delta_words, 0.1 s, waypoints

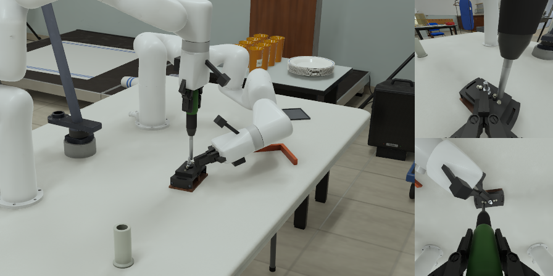R -34 550 1636, -6 100 1, -47 -2 -88, 37. L 0 720 1618, -90 29 -33, -34 1 94, 0. Camera 786, 1 37 93, 100 -2 0

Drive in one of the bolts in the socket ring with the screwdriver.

R right 1 up 30 away 1 tipaway 0 close 37 L left 1 down 10 away 1 tipaway 1 tipright 1
